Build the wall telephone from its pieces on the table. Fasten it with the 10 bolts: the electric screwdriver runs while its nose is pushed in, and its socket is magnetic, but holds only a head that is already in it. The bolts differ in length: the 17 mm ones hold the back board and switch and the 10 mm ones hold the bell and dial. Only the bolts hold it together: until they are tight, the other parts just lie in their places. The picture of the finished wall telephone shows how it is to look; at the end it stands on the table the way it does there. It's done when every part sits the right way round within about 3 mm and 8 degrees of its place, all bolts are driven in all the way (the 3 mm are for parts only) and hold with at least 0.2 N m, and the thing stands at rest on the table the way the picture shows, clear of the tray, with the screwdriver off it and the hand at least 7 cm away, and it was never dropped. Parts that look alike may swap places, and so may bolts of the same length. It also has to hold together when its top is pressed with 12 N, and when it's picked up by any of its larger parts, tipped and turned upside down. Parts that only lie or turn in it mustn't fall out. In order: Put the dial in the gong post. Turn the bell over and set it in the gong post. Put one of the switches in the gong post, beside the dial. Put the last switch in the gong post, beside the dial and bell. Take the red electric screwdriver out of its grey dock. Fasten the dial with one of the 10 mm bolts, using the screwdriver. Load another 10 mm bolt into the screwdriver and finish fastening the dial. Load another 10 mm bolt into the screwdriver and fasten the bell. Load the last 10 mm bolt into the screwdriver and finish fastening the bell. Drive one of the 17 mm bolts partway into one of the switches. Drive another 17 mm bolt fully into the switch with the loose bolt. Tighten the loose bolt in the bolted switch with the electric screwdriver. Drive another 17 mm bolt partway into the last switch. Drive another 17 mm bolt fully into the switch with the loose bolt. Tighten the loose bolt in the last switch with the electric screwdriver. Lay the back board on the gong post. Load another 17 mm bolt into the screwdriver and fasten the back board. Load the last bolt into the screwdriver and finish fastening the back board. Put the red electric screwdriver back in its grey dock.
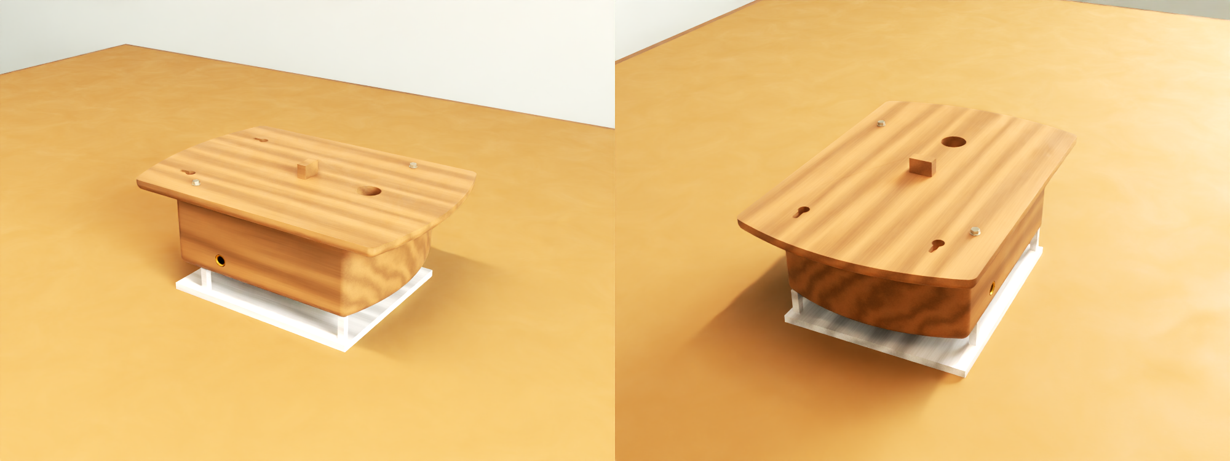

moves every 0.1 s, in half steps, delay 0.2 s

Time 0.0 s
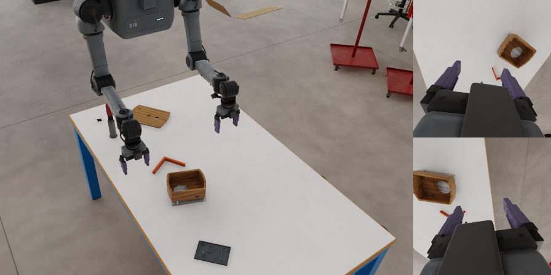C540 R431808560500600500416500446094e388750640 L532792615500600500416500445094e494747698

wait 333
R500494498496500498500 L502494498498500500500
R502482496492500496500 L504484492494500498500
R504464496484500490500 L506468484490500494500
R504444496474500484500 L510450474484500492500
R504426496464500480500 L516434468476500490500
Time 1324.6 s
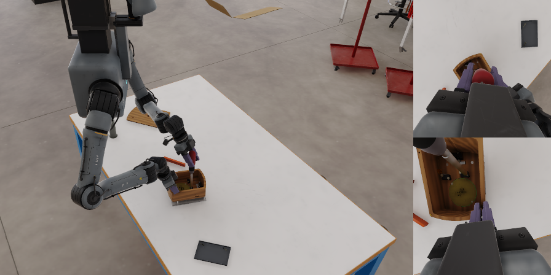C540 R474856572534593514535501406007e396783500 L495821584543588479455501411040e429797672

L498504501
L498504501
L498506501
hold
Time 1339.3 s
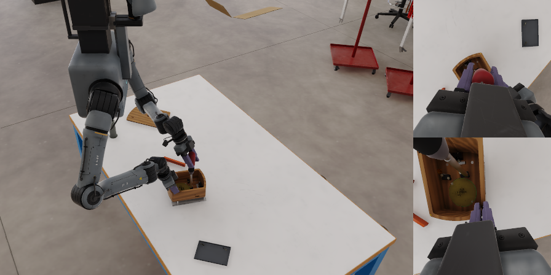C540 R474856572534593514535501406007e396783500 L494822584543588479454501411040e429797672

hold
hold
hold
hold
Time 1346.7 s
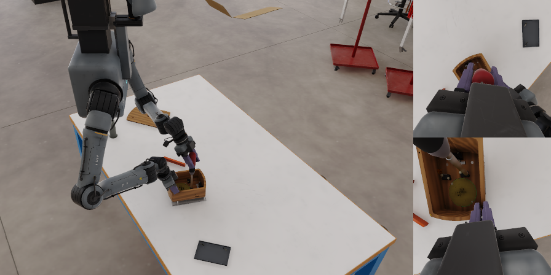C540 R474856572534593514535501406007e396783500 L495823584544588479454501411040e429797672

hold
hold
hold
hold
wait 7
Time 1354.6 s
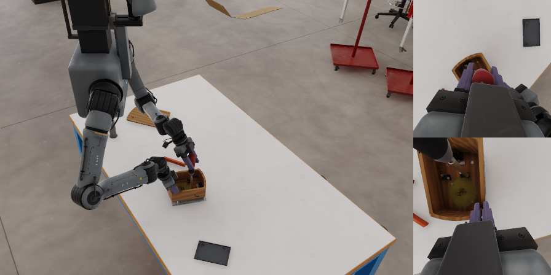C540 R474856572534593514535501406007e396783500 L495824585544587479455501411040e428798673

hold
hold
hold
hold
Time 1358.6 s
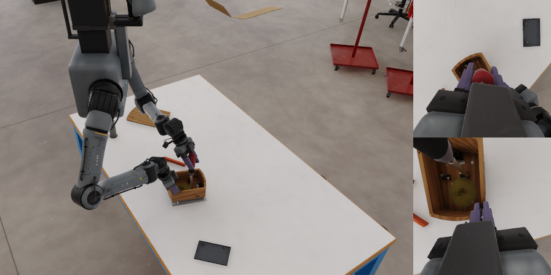C540 R474856572534593514535501406007e396783500 L495824584544587479454501411040e428797673

hold
hold
hold
hold
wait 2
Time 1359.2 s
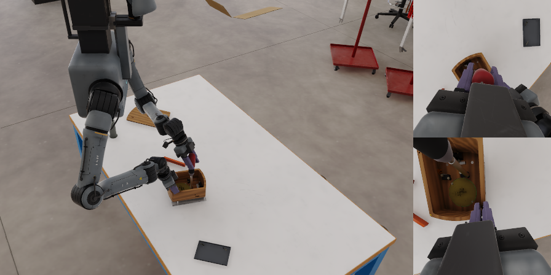C540 R474856572534593514535501406007e396783500 L495824584544587479455501411040e428797672

hold
hold
hold
hold
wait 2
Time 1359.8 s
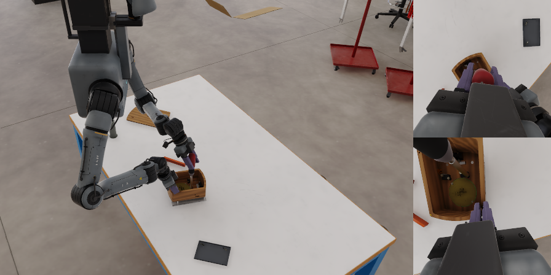C540 R474856572534593514535501406007e396783500 L495824584544587479454501411040e429797673

hold
hold
hold
hold
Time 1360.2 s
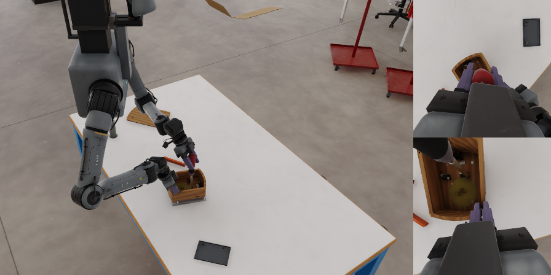C540 R474856572534593514535501406007e396783500 L495824584544587479454501411040e428797673

hold
hold
hold
hold
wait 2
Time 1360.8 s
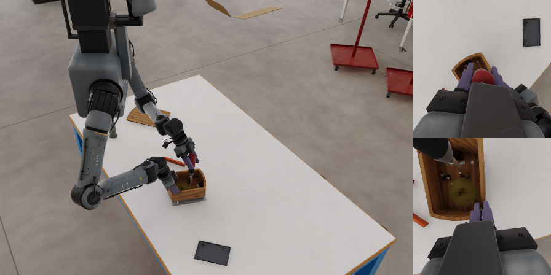C540 R474856572534593514535501406007e396783500 L495824584544587479455501411040e428797672

hold
hold
hold
hold
hold
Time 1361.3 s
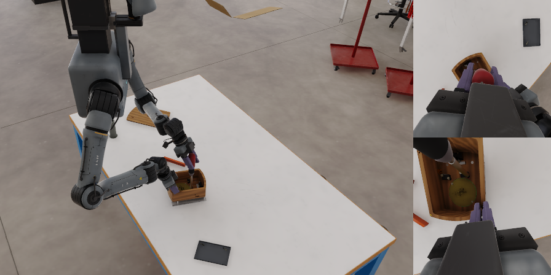C540 R474856572534593514535501406007e396783500 L495824584544587479455501411040e428797672

hold
hold
hold
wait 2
L500500500
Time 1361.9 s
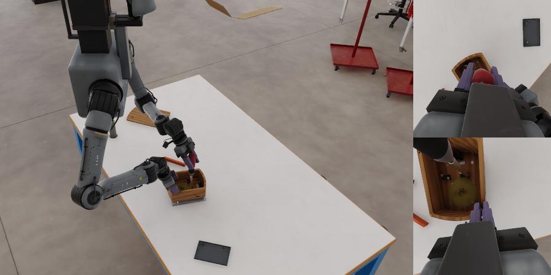C540 R474856572534593514535501406007e396783500 L495824584544587479454501411040e428797673

L503500501
L504500500
L504500502
L499500503
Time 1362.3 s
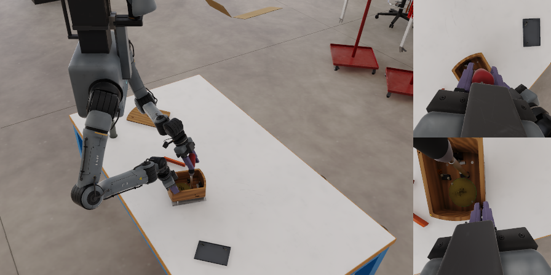C540 R474856572534593514535501406007e396783500 L495824584543588479455501411040e428798672

L497500502
L499500498
L504500500
L505500504
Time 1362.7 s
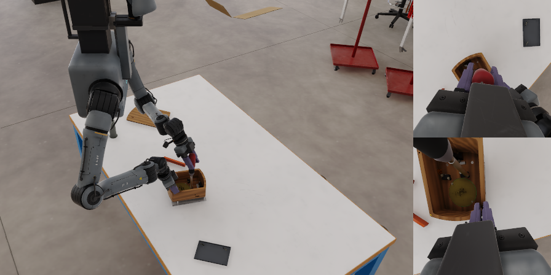C540 R474856572534593514535501406007e396783500 L495824584544588479454501411040e429797672

L500500504
L496500500
hold
L504500500
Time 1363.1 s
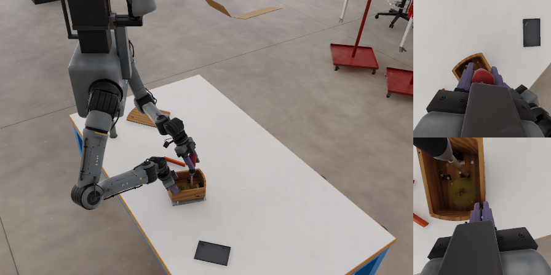C540 R474856572534593514535501406007e396783500 L495824585543588479455501411040e428798672

L504500502
L498500504
L497502502
L500502496
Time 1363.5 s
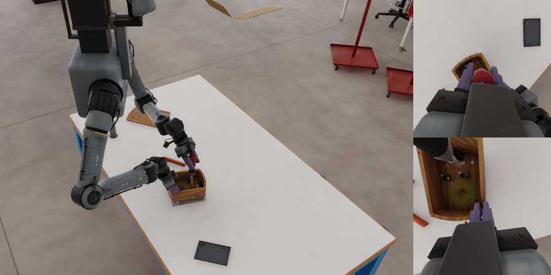C540 R474856572534593514535501406007e396783500 L495824585543588479455501411040e428798672

L503502498
L504502507
L501502509
L495502503
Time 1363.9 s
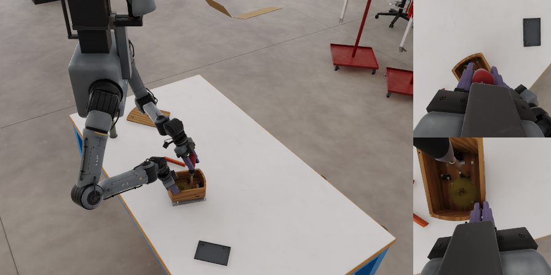C540 R474856572534593514535501406007e396783500 L495824584543588479454501411040e428798672

L497502499
L506502499
L505502501
L499502503
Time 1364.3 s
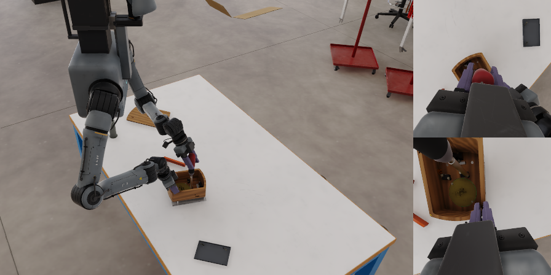C540 R474856572534593514535501406007e396783500 L495824585543588479454501411040e428798672

hold
L498504501
hold
L499502503
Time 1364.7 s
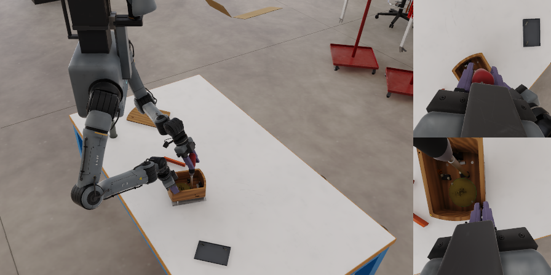C540 R474856572534593514535501406007e396783500 L495824585543588479454501411040e428798672

hold
hold
hold
hold
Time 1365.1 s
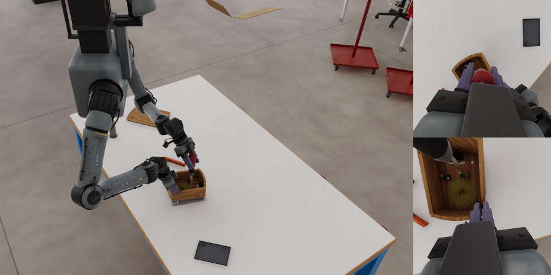C540 R474856572534593514535501406007e396783500 L495824585543588479455501411040e428798672

hold
hold
hold
hold
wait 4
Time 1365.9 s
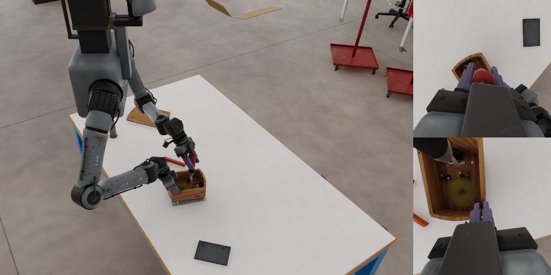C540 R474856572534593514535501406007e396783500 L495824585543588479455501411040e428798672

hold
hold
hold
hold
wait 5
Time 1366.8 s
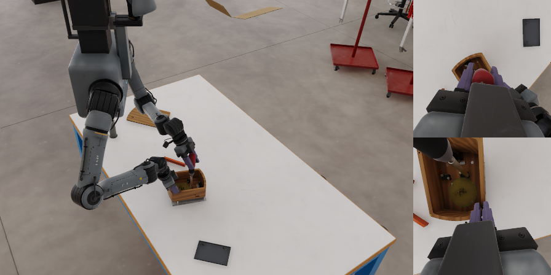C540 R474856572534593514535501406007e396783500 L495824585543588479454501411040e428798672

hold
hold
hold
hold
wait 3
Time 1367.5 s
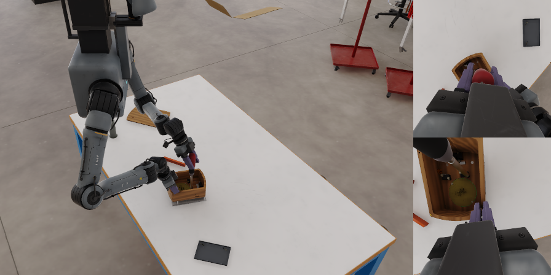C540 R474856572534593514535501406007e396783500 L495824585543588479454501411040e428798672

hold
hold
hold
hold
hold
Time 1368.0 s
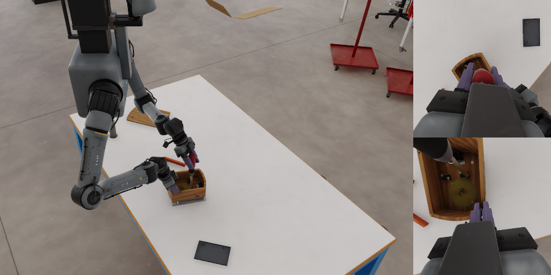C540 R474856572534593514535501406007e396783500 L495824585543588479455501411040e428798672

hold
hold
hold
hold
hold
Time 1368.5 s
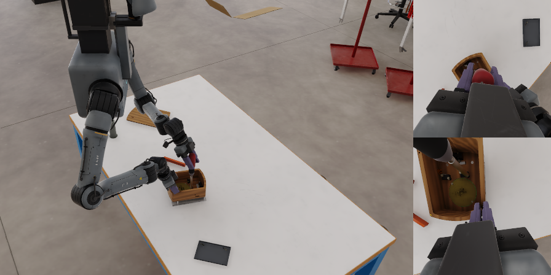C540 R474856572534593514535501406007e396783500 L495824585543588479455501411040e428798672

hold
hold
hold
hold
hold
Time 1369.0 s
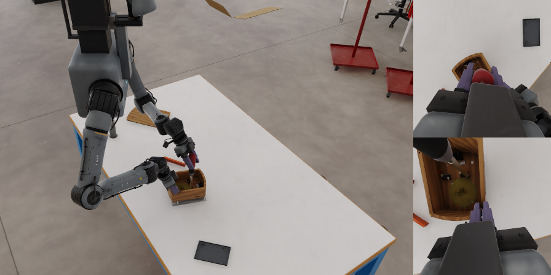C540 R474856572534593514535501406007e396783500 L495824585543588479455501411040e428798672

hold
hold
hold
hold
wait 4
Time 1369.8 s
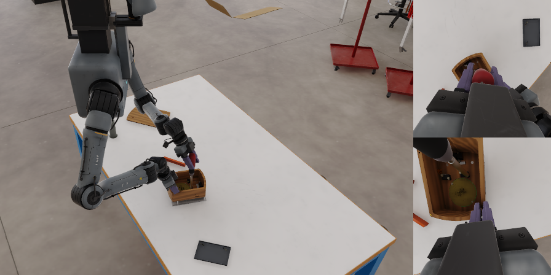C540 R474856572534593514535501406007e396783500 L495824585543588479454501411040e428798672

hold
hold
hold
hold
hold
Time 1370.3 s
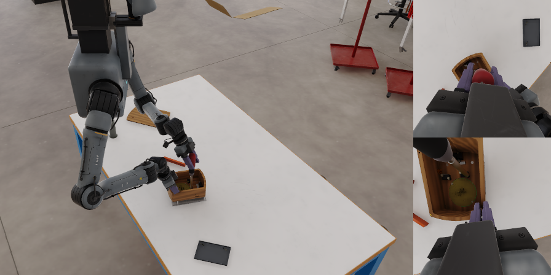C540 R474856572534593514535501406007e396783500 L495824585543588479454501411040e428798672

hold
hold
hold
hold
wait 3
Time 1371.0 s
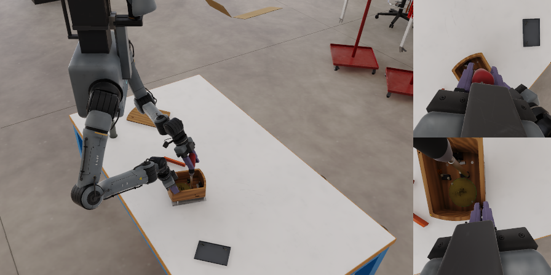C540 R474856572534593514535501406007e396783500 L495824585543588479454501411040e428798672

hold
hold
hold
hold
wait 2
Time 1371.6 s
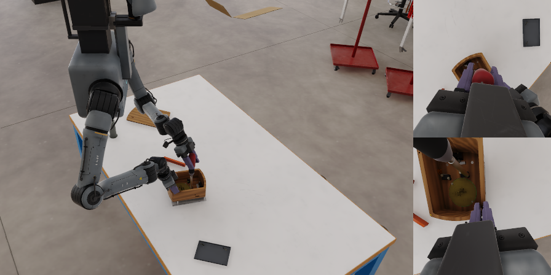C540 R474856572534593514535501406007e396783500 L495824585543588479454501411040e428798672

hold
hold
hold
hold
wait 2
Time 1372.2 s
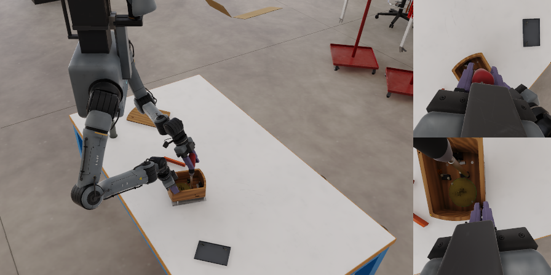C540 R474856572534593514535501406007e396783500 L495824585543588479455501411040e428798672

hold
hold
hold
hold
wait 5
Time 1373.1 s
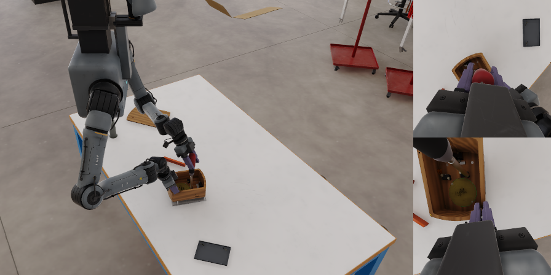C540 R474856572534593514535501406007e396783500 L495824585543588479454501411040e428798672

hold
hold
hold
hold
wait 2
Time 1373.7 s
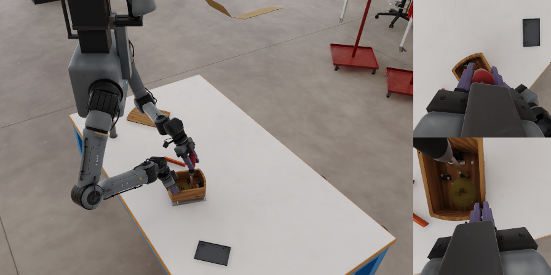C540 R474856572534593514535501406007e396783500 L495824585543588479454501411040e428798672

hold
hold
hold
hold
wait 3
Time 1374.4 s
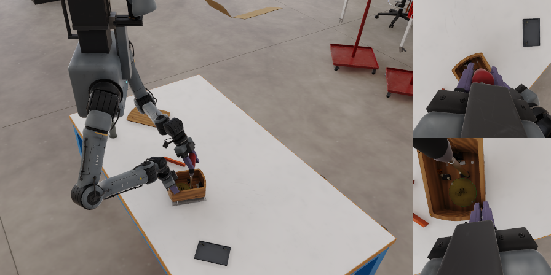C540 R474856572534593514535501406007e396783500 L495824585543588479454501411040e428798672

hold
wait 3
L501500502
L501496502
L501494502
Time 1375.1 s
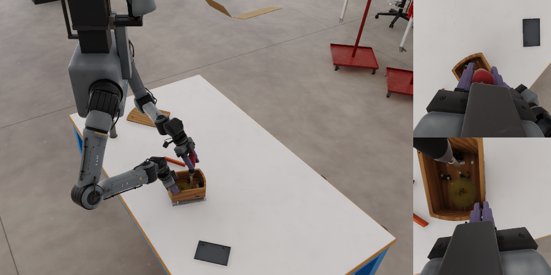C540 R474856572534593514535501406007e396783500 L495824585543588479455501411040e428798672

L503494501
hold
L502500499
L500502500
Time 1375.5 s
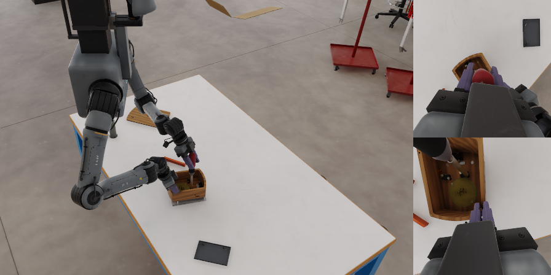C540 R474856572534593514535501406008e396783500 L495824585543588479455501411040e428797672

L500502500
L499504503
L498504501
hold
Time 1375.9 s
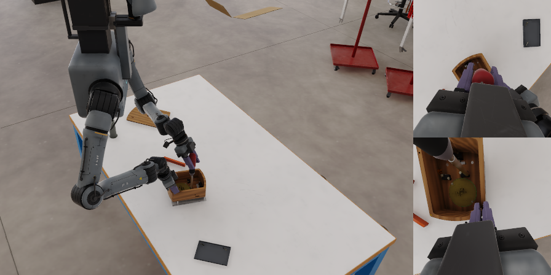C540 R474856572534593514535501406008e396783500 L495824584544588479454501411040e429797672

hold
hold
hold
hold
hold
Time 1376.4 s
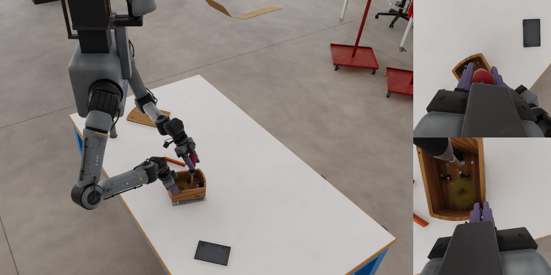C540 R474856572534593514535501406008e396783500 L495824584544587479454502411040e429797672

hold
hold
hold
hold
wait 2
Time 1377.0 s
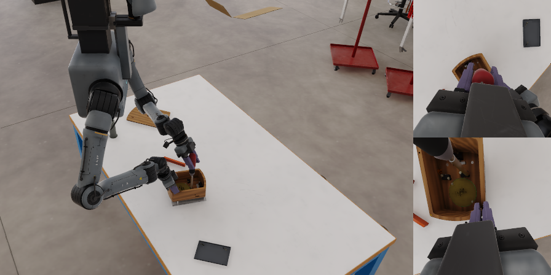C540 R474856572534593514535501406008e396783500 L495824584544587479454501411040e429797672

hold
hold
hold
hold
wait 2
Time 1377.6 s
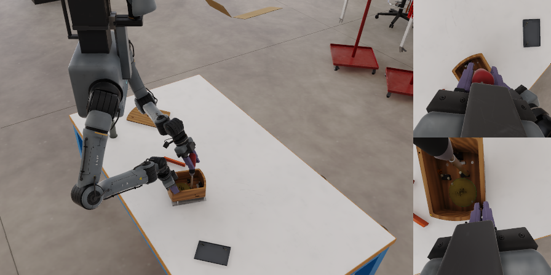C540 R474856572534593514535501406008e396783500 L495824584544587479454501411040e429797672

hold
hold
hold
hold
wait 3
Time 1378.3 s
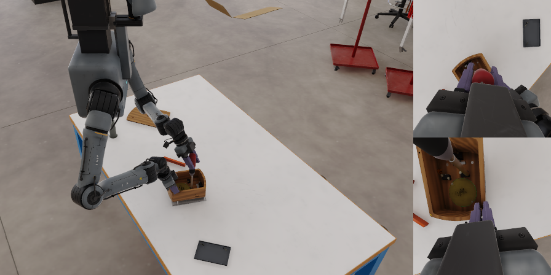C540 R474856572534593514535501406008e396783500 L495824584544587479454501411040e429797672

hold
hold
hold
hold
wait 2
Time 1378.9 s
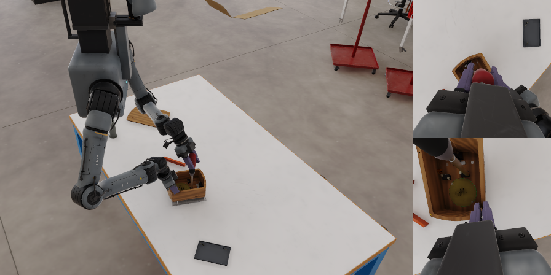C540 R474856572534593514535501406008e396783500 L495824584544587479454501411040e429797672

hold
hold
hold
hold
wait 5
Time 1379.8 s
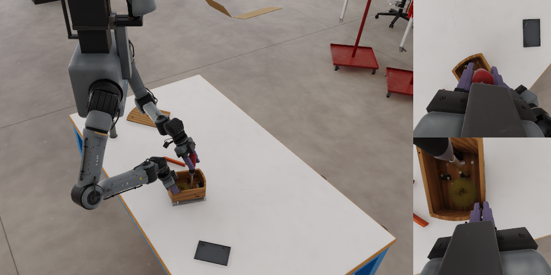C540 R474856572534593514535501406008e396783500 L495824584544587479454501411040e429797672

hold
hold
hold
hold
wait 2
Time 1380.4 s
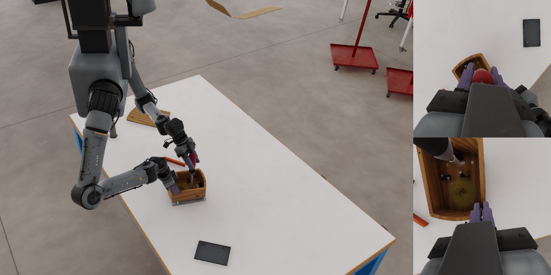C540 R474856572534593514535501406008e396783500 L495824584544587479454501411040e429797672

hold
hold
hold
hold
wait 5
